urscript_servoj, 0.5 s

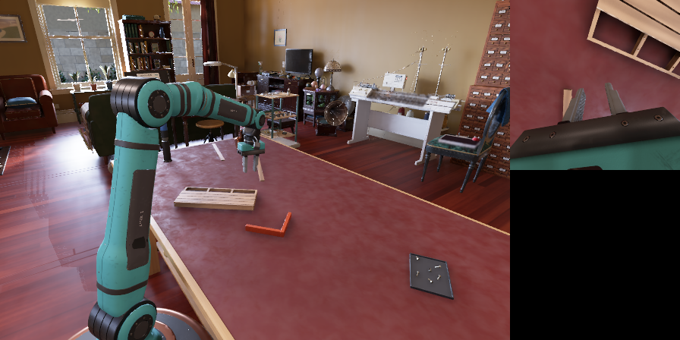R joints 8 12 98 3 72 -60, 748 -82 82, -3 6 -100, -78 63 6, 37. Base. Camera -353 -579 578, 85 36 -38, 39 -92 0
servoj([0.1351, 0.2084, 1.7082, 0.0521, 1.2641, -1.0433])
rq_move(169)
set_base([0.000, 0.000, 0.0000])

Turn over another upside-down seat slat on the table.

servoj([0.1531, 0.3034, 1.6091, 0.0166, 1.1953, -0.6507])
rq_move(162)
set_base([0.000, 0.000, -0.0001])
